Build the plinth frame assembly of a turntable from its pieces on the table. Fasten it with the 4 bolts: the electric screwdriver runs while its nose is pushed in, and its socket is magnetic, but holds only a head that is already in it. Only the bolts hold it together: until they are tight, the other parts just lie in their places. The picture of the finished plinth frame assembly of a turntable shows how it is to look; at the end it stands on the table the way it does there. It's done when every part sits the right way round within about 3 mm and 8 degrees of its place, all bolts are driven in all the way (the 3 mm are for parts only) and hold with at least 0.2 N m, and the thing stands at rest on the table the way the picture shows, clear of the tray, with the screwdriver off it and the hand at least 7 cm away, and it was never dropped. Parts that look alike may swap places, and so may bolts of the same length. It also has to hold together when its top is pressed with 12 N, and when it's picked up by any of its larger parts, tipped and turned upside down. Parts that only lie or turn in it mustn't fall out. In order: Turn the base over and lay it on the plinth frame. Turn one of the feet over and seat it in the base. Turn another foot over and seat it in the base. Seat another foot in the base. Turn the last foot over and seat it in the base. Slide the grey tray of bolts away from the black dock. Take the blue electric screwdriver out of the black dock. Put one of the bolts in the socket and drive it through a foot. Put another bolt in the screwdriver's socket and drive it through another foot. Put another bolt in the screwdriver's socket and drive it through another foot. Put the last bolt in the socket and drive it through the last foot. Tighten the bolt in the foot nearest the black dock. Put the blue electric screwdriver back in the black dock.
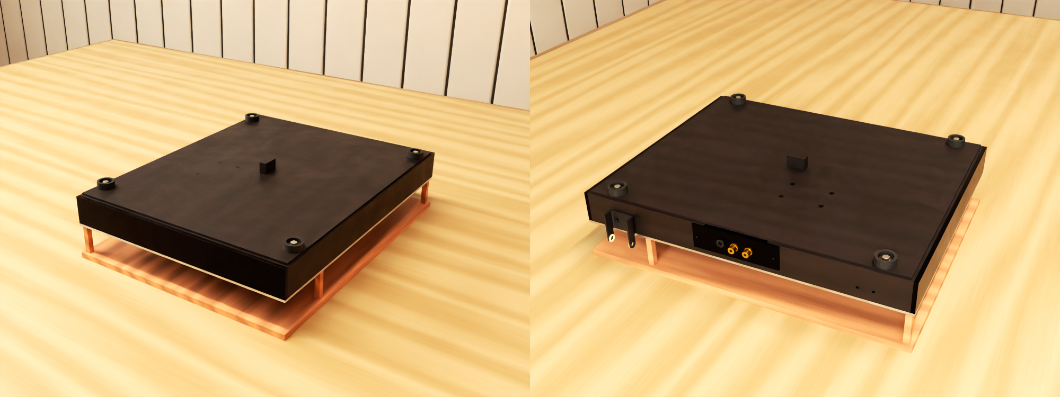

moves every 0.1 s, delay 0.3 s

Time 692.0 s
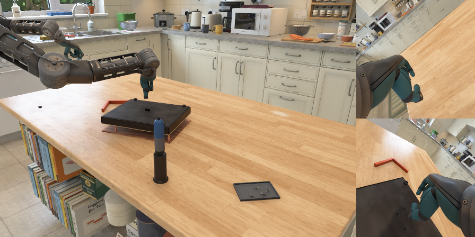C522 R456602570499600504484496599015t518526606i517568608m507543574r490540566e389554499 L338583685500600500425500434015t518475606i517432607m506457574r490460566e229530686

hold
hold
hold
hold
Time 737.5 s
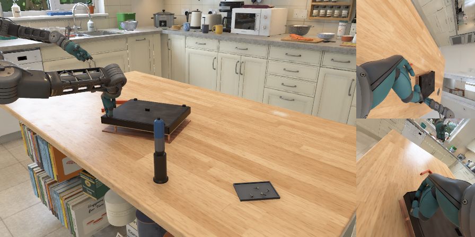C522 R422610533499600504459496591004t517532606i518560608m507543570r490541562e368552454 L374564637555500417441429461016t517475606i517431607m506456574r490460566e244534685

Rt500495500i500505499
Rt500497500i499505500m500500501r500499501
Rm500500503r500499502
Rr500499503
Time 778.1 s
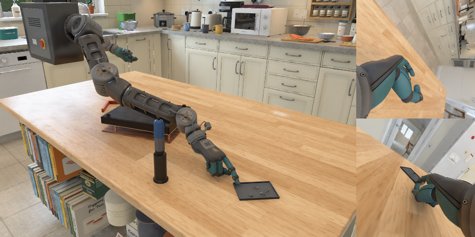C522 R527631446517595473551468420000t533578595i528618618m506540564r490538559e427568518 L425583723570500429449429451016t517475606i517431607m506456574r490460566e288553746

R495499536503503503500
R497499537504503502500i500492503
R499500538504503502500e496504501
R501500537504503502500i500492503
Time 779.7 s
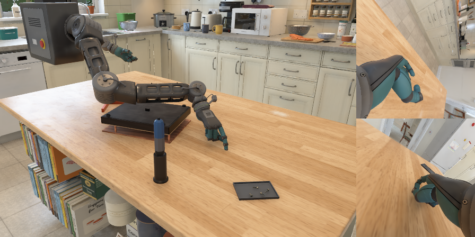C522 R530628504507599485538483409000t533578595i529609621m506540564r490538559e425577524 L424582723570500429449429451016t517475606i517431607m506456574r490460566e288553746

R507501536
R505501537501499501500
R504502537501498501500
R503502537501497501500
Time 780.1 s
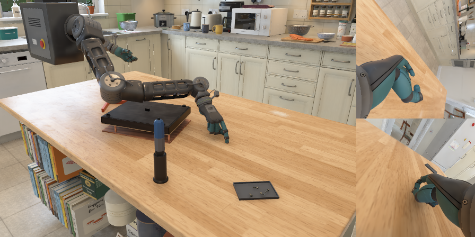C522 R533628518506599486537485408000t533578595i529609621m506540564r490538559e431578528 L424583723570500429449429451016t517475606i517431607m506456574r490460566e288553746

R503502536501497500500
R504503535501497500500i501496502e509502510
R504503529501497501500
R503502521501497501500i501496502
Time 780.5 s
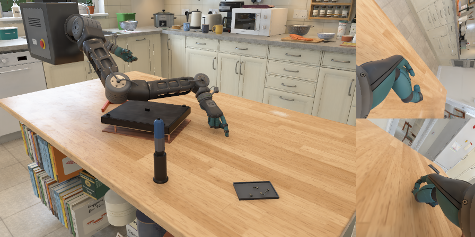C522 R535628530506599486539485409000t533578595i529609621m506540564r490538559e434580532 L424582723570500429449429451016t517475606i517431607m506456574r490460566e288553746

R501502512i501495502
R499502506
hold
Ri500495502
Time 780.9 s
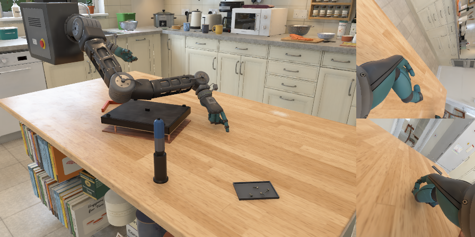C522 R536628542507599486542485411000t533578595i529611621m506540564r490538559e438581536 L425582723570500429449429451016t517475606i517431607m506456574r490460566e288553746

R500502501
hold
Ri500493502
hold
hold
Ri500494502
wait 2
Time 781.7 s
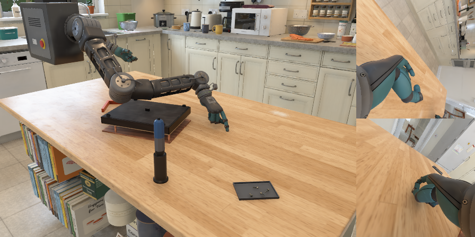C522 R536628543507599487542485411000t533578595i529611621m506540564r490538559e438581536 L424582723570500429449429451016t517475606i517431607m506456574r490460566e288553746

hold
hold
hold
hold
hold
Ri499494502
hold
hold
Ri500493502
hold
hold
hold
hold
hold
hold
hold
Ri500495502
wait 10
Ri500494501
hold
hold
Ri500494502
Ri499493502
hold
hold
hold
Ri500494502
Ri500494503
hold
Ri500495502
Ri500496502
Ri500497501
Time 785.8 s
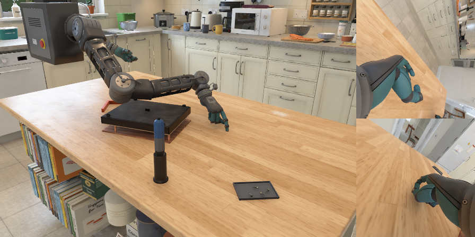C522 R536628543507599487542485411000t533578595i529608621m506540564r490538559e438581536 L424582723570500429449429451016t517475606i517431607m506456574r490460566e288553746

hold
Ri500497501
hold
hold
Ri500497501
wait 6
Ri500497500
hold
hold
Ri500496501
Ri500497501
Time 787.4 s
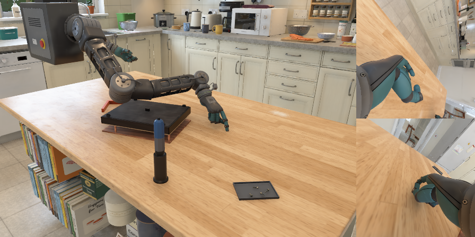C522 R536628543507599487542485411000t533578595i529609621m506540564r490538559e438581536 L424582723570500429449429451016t517475606i517431607m506456574r490460566e288553746

hold
hold
Ri500498502
Ri500497502
Ri500496502
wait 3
Ri500497501
hold
hold
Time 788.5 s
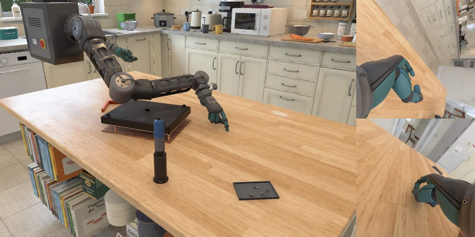C522 R536628543507599487542485411000t533578595i529610622m506540564r490538559e438581536 L424582723570500429449429451016t517475606i517431607m506456574r490460566e288553746

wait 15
Ri500498501
hold
hold
Ri500497500
hold
hold
Ri500496501
Ri500498501
hold
hold
Ri500496502
hold
hold
hold
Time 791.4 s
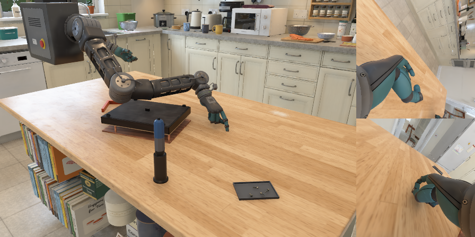C522 R536628543507599487542485411000t533578595i529610621m506540564r490538559e438581536 L424582723570500429449429451016t517475606i517431607m506456574r490460566e288553746

hold
hold
hold
hold
hold
hold
hold
hold
hold
Ri500497501
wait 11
Ri500498501
hold
hold
R499501500
R499497499
R498492497
R498485495
R497478490i500501500
R496473483i500502499
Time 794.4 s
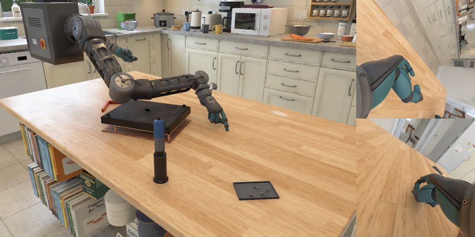C522 R536628543507599487542485411000t533578595i529610622m506540564r490538559e438581536 L424582724570500429449429451016t517475606i517431607m506456574r490460566e288553746

R494472474
R493474467
R493479461499499500500e486491482
R493486456
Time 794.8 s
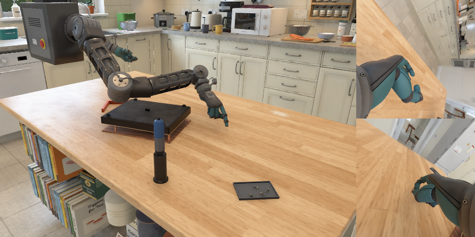C522 R535621541507599487543486411000t533578595i529609622m506540564r490538559e436579533 L424582724570500429449429451016t517475606i517431607m506456574r490460566e288553746

R494492452499498500500
R495496450
R496499448499498500500
R497499445e487494489
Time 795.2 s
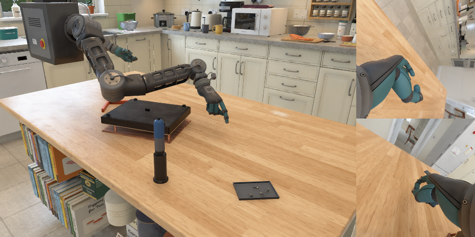C522 R532611524507599487544485411000t533578595i529610621m506540564r490538559e430576526 L424582724570500429449429451016t517475606i517431607m506456574r490460566e288553746

R497499444499498499500
R496498445499498499500
R494499447499498500500
R493499447499498500500e493492492
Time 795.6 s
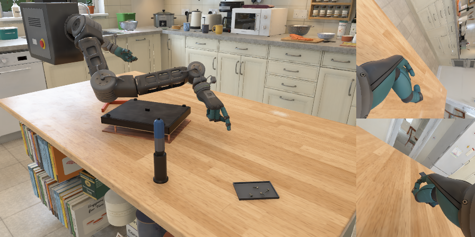C522 R530610503507599487546485412000t533578595i529610621m506540564r490538559e425575522 L424582724570500429449429451016t517475606i517431607m506456574r490460566e288553746

R493502448498497499500
R493505449498497499500
R492511449498496499500
R491514449498495498500
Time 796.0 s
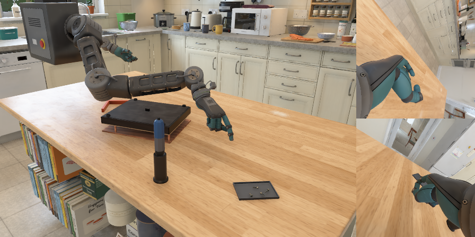C522 R529609484507599486548484414000t533578595i529610621m506540564r490538559e422572518 L424582724570500429449429451016t517475606i517431607m506456574r490460566e288553746

R490516451498495498500e500492495
R489516456498496499500
R492512465499496499500
R495509476499497499500
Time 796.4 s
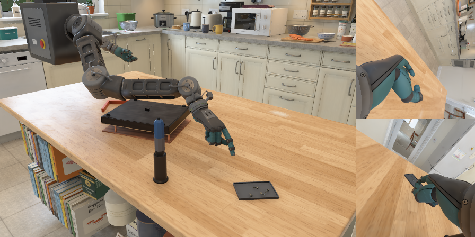C522 R526612462509598485552482417000t533578595i529610621m506540564r490538559e421570517 L424582724570500429449429451016t517475606i517431607m506456574r490460566e288553746

R498505487
hold
R500501499
hold
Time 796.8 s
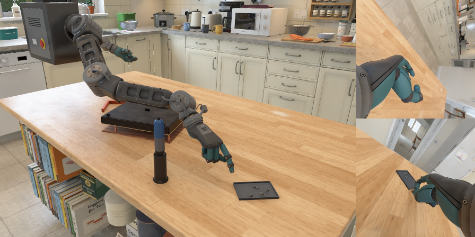C522 R522618445511598484557480421000t533578595i529610621m506540564r490538559e423567515 L424582723570500429449429451016t517475606i517431607m506456574r490460566e288553746

hold
hold
R500500500
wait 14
R502501500
R505502500
R510504500
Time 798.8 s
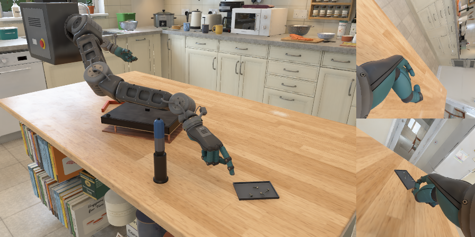C522 R522619443512598483558479421000t533578595i529610621m506540564r490538559e423566516 L424582724570500429449429451016t517475606i517431607m506456574r490460566e288553746

R513506499
R512509498
R509511498
R504510499
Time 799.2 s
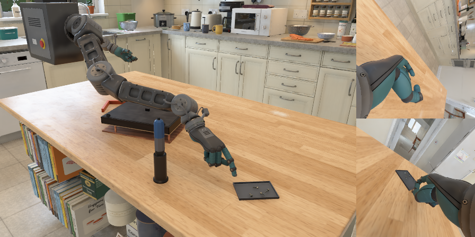C522 R524620443512598483558479421000t533578595i529610621m506540564r490538559e426566516 L424582724570500429449429451016t517475606i517431607m506456574r490460566e288553746

R501507500
R500504500
R500502500
hold
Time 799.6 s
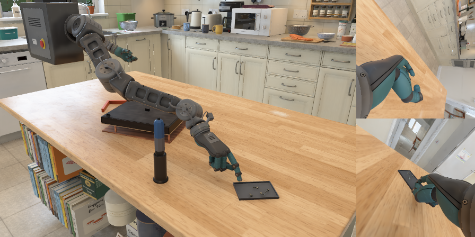C522 R528624443512598483558479421000t533578595i529610621m506540564r490538559e433564519 L424582724570500429449429451016t517475606i517431607m506456574r490460566e288553746

R500500500
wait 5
R500501500
R499502500
R500503500
R499503501
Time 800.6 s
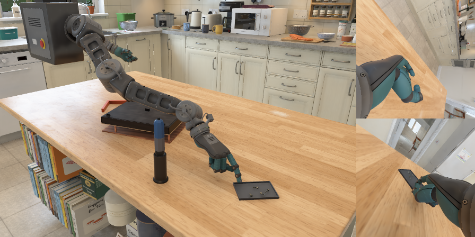C522 R527625443512598483558479421000t533578595i529610621m506540564r490538559e433564520 L424582724570500429449429451016t517475606i517431607m506456574r490460566e288553746

R500503501
R499504500
R499505500
R499505500
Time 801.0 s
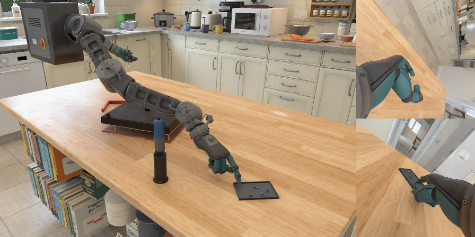C522 R527626443512598483558479421000t533578595i529610621m506540564r490538559e434565520 L424582724570500429449429451016t517475606i517431607m506456574r490460566e288553746

R500505500
R500505500
R500505501
R500500500
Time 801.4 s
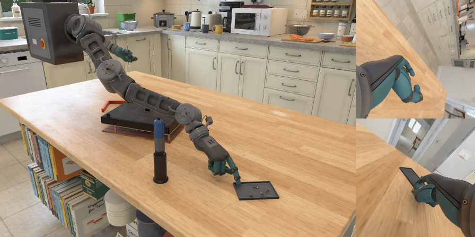C522 R527628443512598483558479421000t533578595i529610621m506540564r490538559e434565520 L424582724570500429449429451016t517475606i517431607m506456574r490460566e288553746

hold
hold
Ri500499501
hold
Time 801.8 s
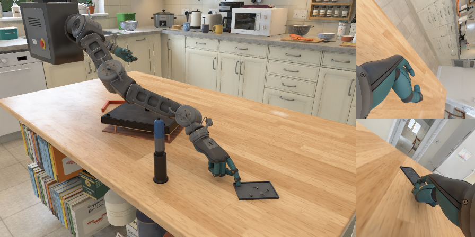C522 R527628443512598483557479421000t533578595i528611621m506540564r490538559e434565521 L424582723570500429449429451016t517475606i517431607m506456574r490460566e288553746

hold
hold
Ri501500500
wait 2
R499501501i500499500
R499502501
R500504501i500500499
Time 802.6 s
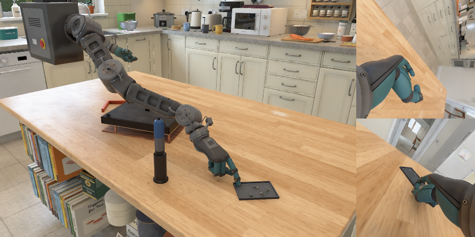C522 R527628443512598483557479421000t533578595i529610622m506540564r490538559e434565521 L424582723570500429449429451016t517475606i517431607m506456574r490460566e288553746

R500505501i500498500
R499506501
R498507501
R497507502
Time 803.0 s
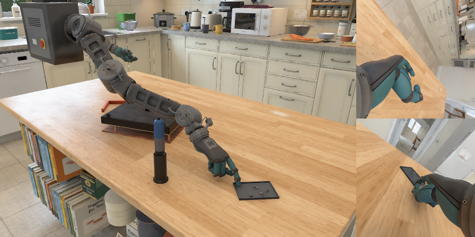C522 R527629443512598483557479421000t533578595i529612620m506540564r490538559e434565521 L424582723570500429449429451016t517475606i517431607m506456574r490460566e288553746

hold
R496506504
R495506505503501502500
R494505507503501503500i501496502
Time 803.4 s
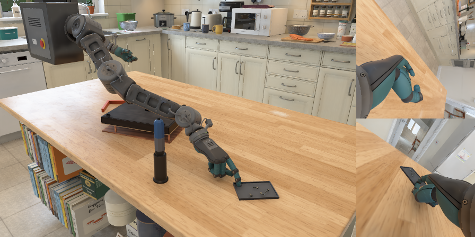C522 R527629443513597482557477421000t533578595i528612620m506540564r490538559e434566521 L424582723570500429449429451016t517475606i517431607m506456574r490460566e288553746

R494505509504501503500i501495503
R493504509503501503500i501493503
R493503509503502503500i501490504
R493503509503501503500i500488505
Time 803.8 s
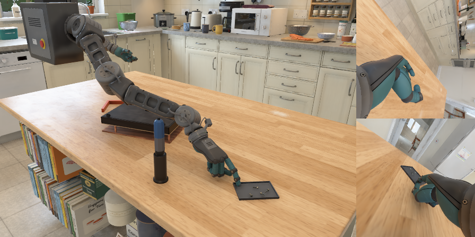C522 R527630444513598483557479420000t533578595i529616618m506540564r490538559e432567520 L425583723570500429449429451016t517475606i517431607m506456574r490460566e288553746

R494502510504501503500i500487506
R494502511i500485507
R494502512503501502500i500483507
R493503512502501502500i500481508
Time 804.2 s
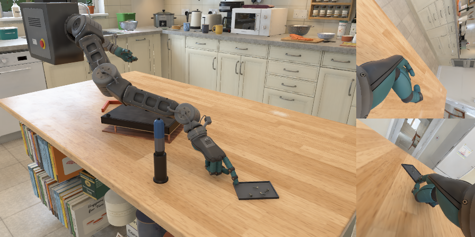C522 R525629447510598485555482419000t533578595i530620617m506540564r490538559e429569520 L425583723570499429449429451016t517475606i517431607m506456574r490460566e288553746

R493504512503501502500i499479508
R493505511i498478508
R494505511503501503500i498476508
R493508509i497478506
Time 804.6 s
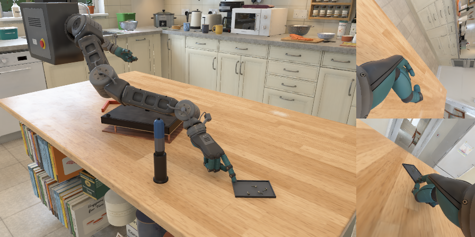C522 R524628450508599488554485417000t533578595i530620617m506540564r490538559e427570519 L425582723570499429449429451016t517475606i517431607m506456574r490460566e288553746

R494509506
Ri498489503
R495507503
Ri499490503
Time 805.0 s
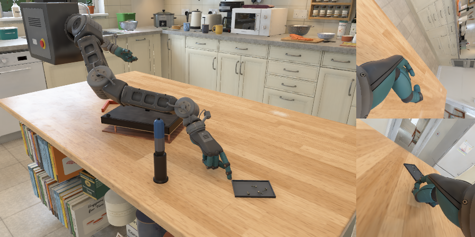C522 R523628453508599489553486416000t533578595i529607622m506540564r490538559e424571519 L425582723570500429449429451016t517475606i517431607m506456574r490460566e288553746

Ri499490503
Ri499490503
hold
Ri498491503
hold
Ri498491502
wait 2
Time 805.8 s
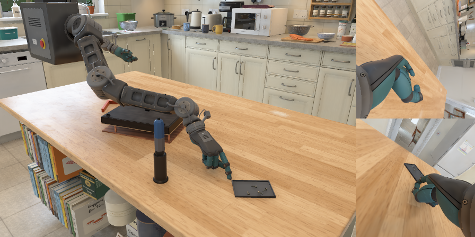C522 R523628454507599489553487416000t533578595i529609622m506540564r490538559e424571519 L425582723570500429449429451016t517475606i517431607m506456574r490460566e288553746

hold
Ri499491503
hold
hold
Ri499491503
Ri499492503
hold
hold
hold
hold
hold
Ri498492502
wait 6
Ri499492503
hold
hold
hold
hold
Ri499493502
hold
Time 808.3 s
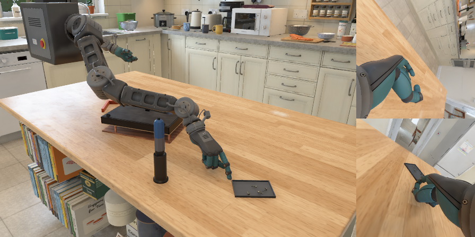C522 R523628454507599489554487417000t533578595i529610621m506540564r490538559e424571519 L425582723570500429449429451016t517475606i517431607m506456574r490460566e288553746

hold
hold
hold
hold
hold
hold
hold
hold
hold
hold
hold
hold
Ri499493503
hold
hold
hold
Ri499493502
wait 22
Ri498493502
hold
hold
hold
hold
hold
hold
Ri499493503
hold
hold
hold
hold
Ri499493502
hold
hold
hold
hold
hold
hold
hold
hold
hold
hold
hold
hold
hold
hold
hold
hold
hold
Ri500493502
hold
hold
Ri499493502
hold
hold
Ri498492503
hold
hold
hold
hold
hold
hold
hold
hold
hold
hold
hold
hold
hold
hold
hold
hold
Ri499492503
hold
hold
hold
hold
hold
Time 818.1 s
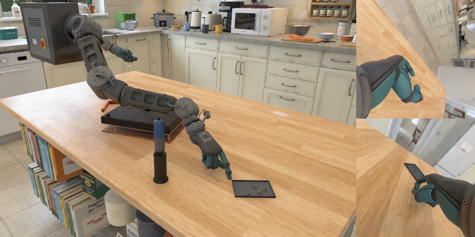C522 R523628454507599489554487417000t533578595i529610621m506540564r490538559e424571519 L425582723570500429449429451016t517475606i517431607m506456574r490460566e288553746

hold
hold
hold
Ri499493502
hold
hold
hold
hold
hold
hold
hold
hold
hold
hold
hold
hold
Ri499493503
hold
hold
Ri499493502
Ri499494502
hold
hold
Ri499493502
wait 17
R497505501
R497503500
R497499500
R496494500
R498491498
R502491495i499499501
R506491493i500505499
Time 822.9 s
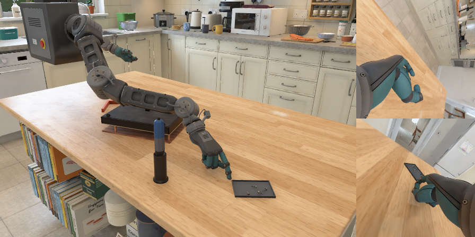C522 R523628454507599489554487416000t533578595i529609621m506540564r490538559e424571519 L425582723570500429449429451016t517475606i517431607m506456574r490460566e288553746

R507493491500499500500i501506498
R507496489
R506499488499499500500
R506501490
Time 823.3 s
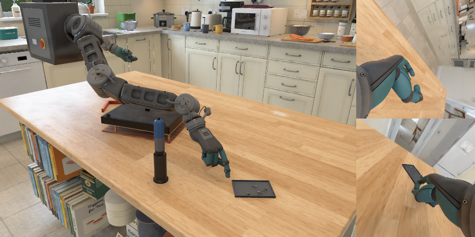C522 R523624452506599490553489416000t533578595i528606623m506540564r490538559e425569518 L424582724570500429449429451016t517475606i517431607m506456574r490460566e288553746

R504504494
R502506497
R501507499
R500505499
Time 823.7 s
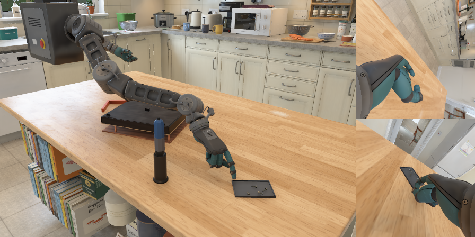C522 R525623448506599490555488417000t533578595i529610622m506540564r490538559e431565519 L424582723570500429449429451016t517475606i517431607m506456574r490460566e288553746

hold
hold
hold
hold
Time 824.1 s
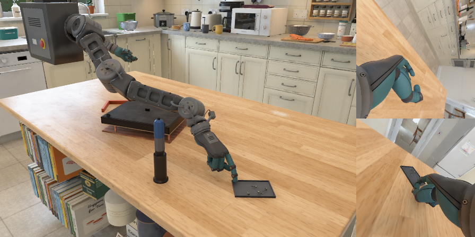C522 R526626447506599490555488417000t533578595i529610622m506540564r490538559e434565520 L424582724570500429449429451016t517475606i517431607m506456574r490460566e288553746

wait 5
R500501500
R501503500
R501504500
R501504501
R501504501
R500500500
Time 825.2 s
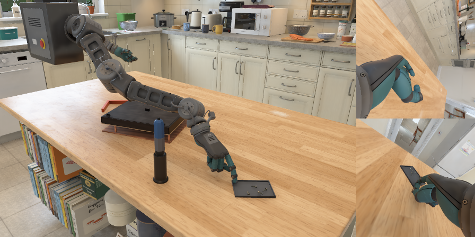C522 R526626447506599490554488417000t533578595i529610622m506540564r490538559e434565520 L424582724570500429449429451016t517475606i517431607m506456574r490460566e288553746

R499499500
hold
hold
hold
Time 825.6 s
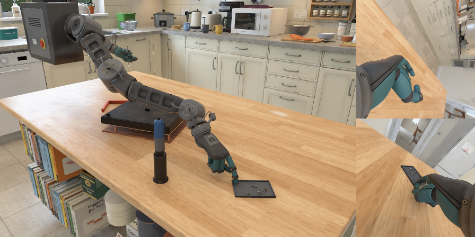C522 R526627447506599489554487417000t533578595i528610621m506540564r490538559e435565520 L424582723570500429449429451016t517475606i517431607m506456574r490460566e288553746

hold
Ri500499500
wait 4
R500502500500499500500
R500504500i500498501
R500506500500499499500
R500508500
R499510501500500499500
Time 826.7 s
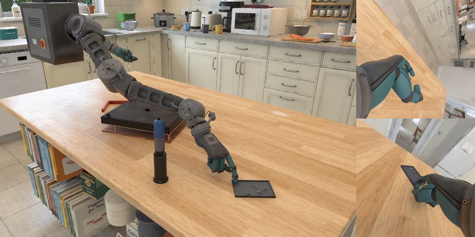C522 R526627447506599489555488417000t533578595i529610621m506540564r490538559e434565520 L424582724570500429449429451016t517475606i517431607m506456574r490460566e288553746

R498512502500500500500
R497513503i502498501
R495513504
R494513505
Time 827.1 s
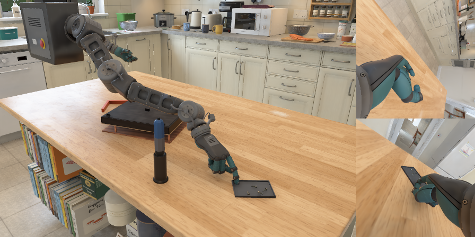C522 R527627446508599488555486418000t533578595i528610621m506540564r490538559e434565521 L424582723570500429449429451016t517475606i517431607m506456574r490460566e288553746

R493513506504501504500i503495502
R492513508i503493503
R492513509505501505500i503492503
R491512511i503491504
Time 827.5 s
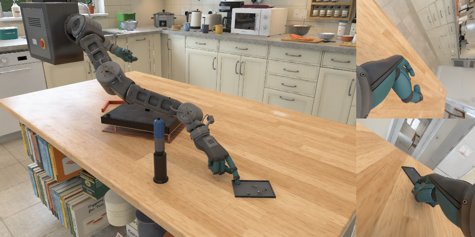C522 R527629447511598486555482418000t533578595i527614620m506540564r490538559e432567521 L425583723570500429449429451016t517475606i517431607m506456574r490460566e288553746

R491511513505501505500i503489505
R491510514505501505500i503485507
R492508514505501505500i502482508
R492508514i501480509
